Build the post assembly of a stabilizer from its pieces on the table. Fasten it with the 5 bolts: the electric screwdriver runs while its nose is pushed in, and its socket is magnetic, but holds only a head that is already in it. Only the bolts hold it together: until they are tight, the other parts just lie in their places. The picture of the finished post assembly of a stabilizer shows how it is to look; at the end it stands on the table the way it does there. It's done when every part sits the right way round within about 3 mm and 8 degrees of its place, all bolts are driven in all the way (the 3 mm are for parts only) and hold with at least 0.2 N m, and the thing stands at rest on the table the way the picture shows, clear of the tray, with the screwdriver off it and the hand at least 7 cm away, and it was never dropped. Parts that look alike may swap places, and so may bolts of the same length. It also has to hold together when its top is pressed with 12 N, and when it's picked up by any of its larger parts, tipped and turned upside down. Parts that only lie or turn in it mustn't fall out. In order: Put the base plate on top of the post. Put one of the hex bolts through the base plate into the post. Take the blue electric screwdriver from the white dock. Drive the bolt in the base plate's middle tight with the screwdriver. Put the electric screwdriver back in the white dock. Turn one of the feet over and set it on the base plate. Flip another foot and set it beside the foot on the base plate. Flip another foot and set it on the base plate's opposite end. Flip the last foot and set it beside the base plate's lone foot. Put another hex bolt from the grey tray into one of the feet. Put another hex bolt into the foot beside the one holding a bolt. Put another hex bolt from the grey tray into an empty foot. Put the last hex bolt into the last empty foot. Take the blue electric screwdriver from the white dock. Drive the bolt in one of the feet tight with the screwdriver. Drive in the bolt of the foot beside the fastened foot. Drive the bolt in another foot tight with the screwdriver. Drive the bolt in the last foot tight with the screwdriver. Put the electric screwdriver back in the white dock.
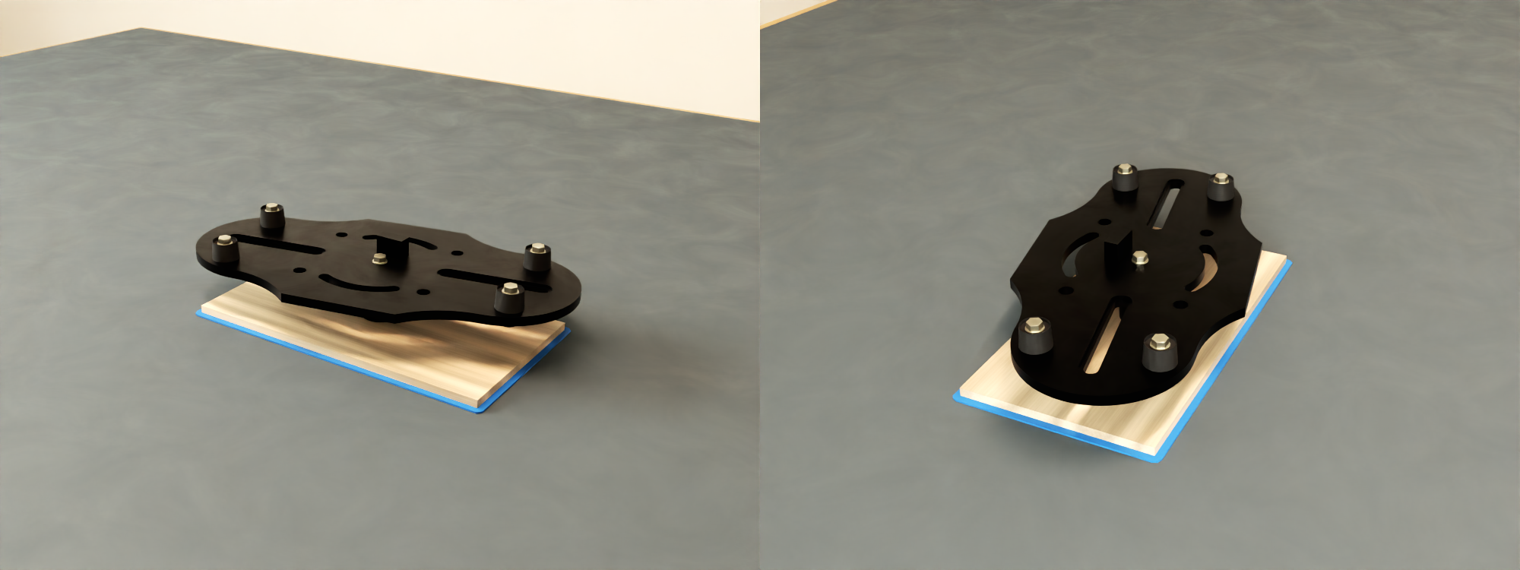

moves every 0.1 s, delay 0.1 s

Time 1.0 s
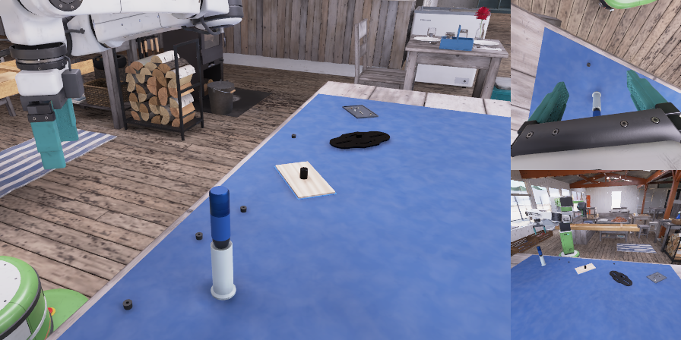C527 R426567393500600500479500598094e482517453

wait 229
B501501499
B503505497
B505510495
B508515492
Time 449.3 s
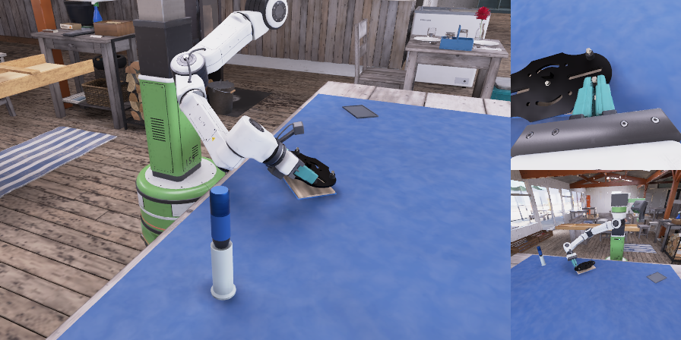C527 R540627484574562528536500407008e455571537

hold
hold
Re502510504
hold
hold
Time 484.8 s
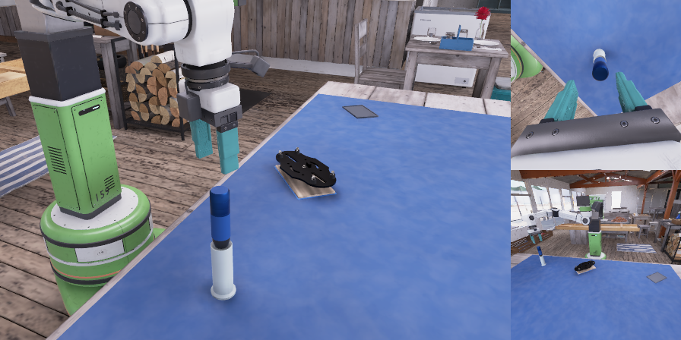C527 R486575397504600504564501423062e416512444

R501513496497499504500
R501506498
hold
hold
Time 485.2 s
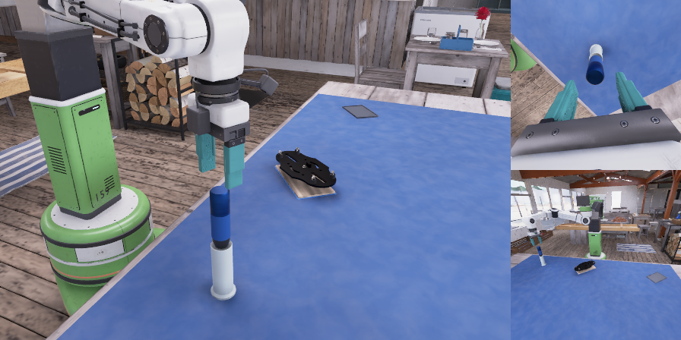C527 R487579395499600501565501424062e420513443

hold
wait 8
R499504500e500498501
R499509500
R500517501
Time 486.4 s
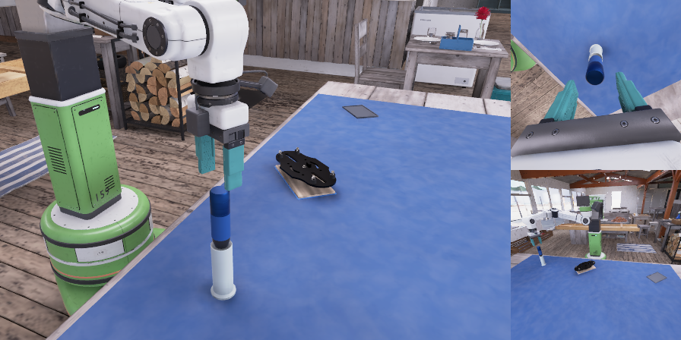C527 R486580395499600501565501424062e420513443

R500524501
R500530500
R500533500
R500533500
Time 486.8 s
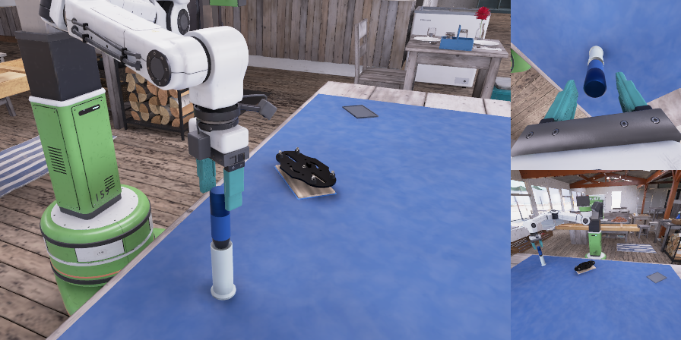C527 R486591395499600501565501424062e420517442

R500530500
R500523500
R500516500
R500509501
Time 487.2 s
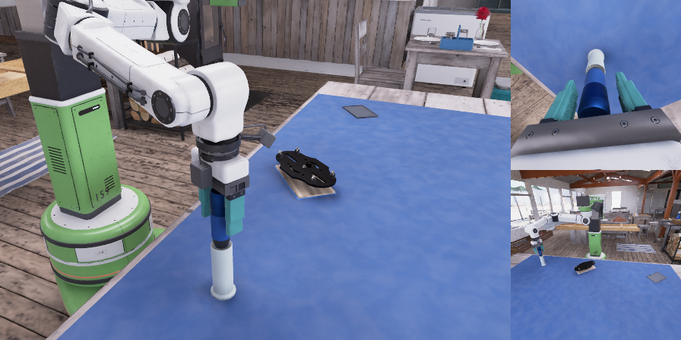C527 R486602395499600501565501424062e421524441

R500505501
hold
hold
R500499500500499500460
R500499500500499500460
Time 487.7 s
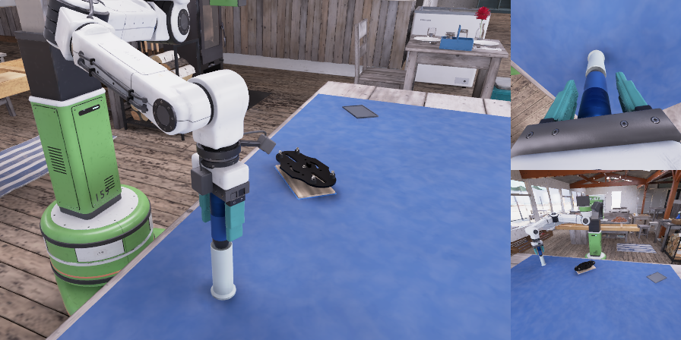C527 R486605395499600501565501424062e421525441

R500500500499500500460
hold
R500500500500500500460
R500499500500500500460
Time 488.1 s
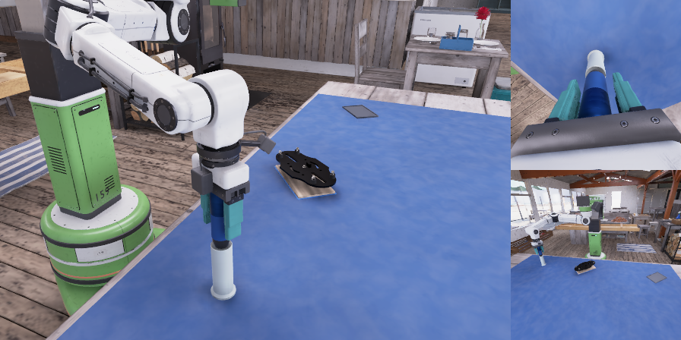C527 R486605395499600500565500424044e421525441

R500499501500500500460
hold
hold
hold
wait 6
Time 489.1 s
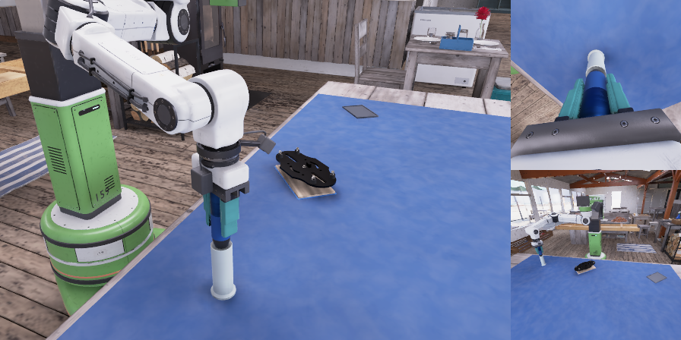C527 R486605395499600500565500424034e421525441

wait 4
R500497500
R500493500
R500486500
R500477500
R500470500
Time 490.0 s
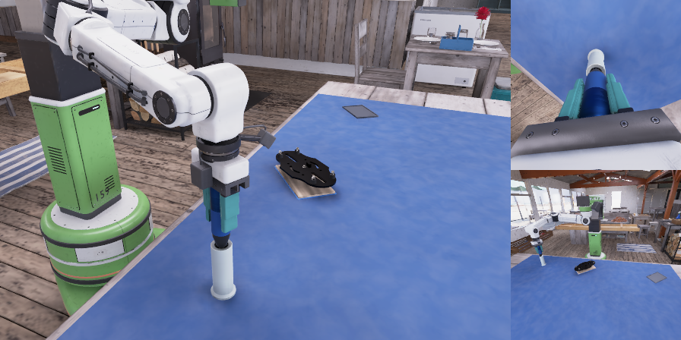C527 R487600395500600500565500424034e420522441

R499466501
R500463501
R500461501
R500464500
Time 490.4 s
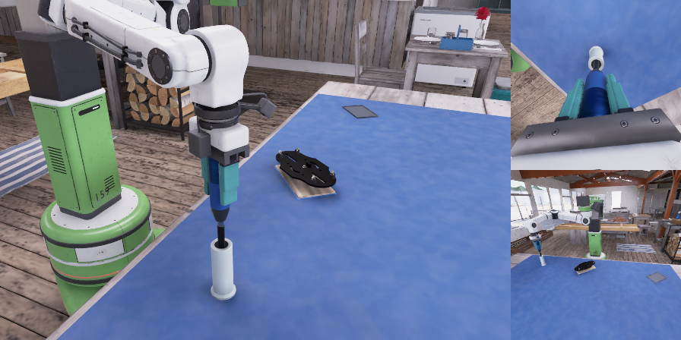C527 R487587396500600500565500424034e420517442

R500469499
R500476499
R500483500
R500490500
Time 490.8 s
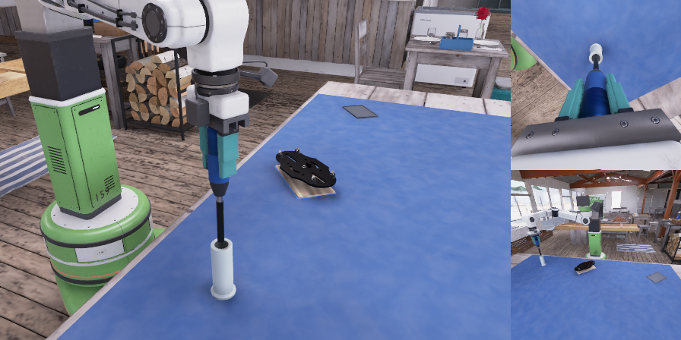C527 R487575395499600500565500424034e420510444

R499495500
hold
hold
hold
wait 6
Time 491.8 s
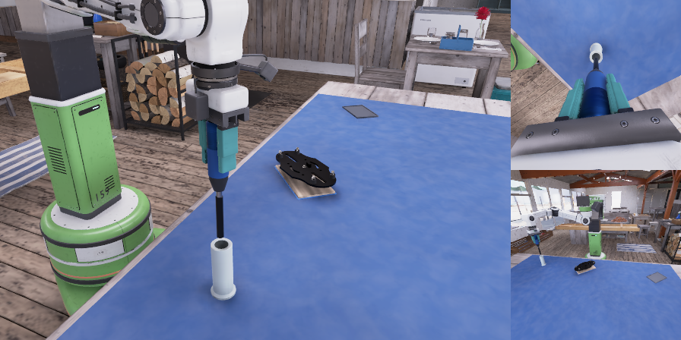C527 R486574395499600500565500424034e420509444

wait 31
R501496502
R503494506
R507491512
R510490518500499500500
R514489525500498500500
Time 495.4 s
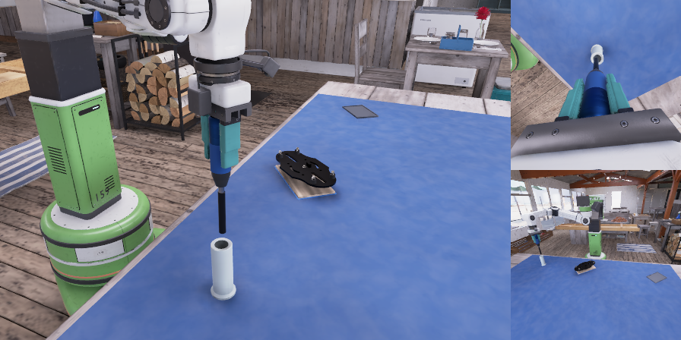C527 R488572398499600500565500424034e420508445

R518489531501498500500
R523490538501498500500
R526493544500498500500e505498499
R526495546500498500500
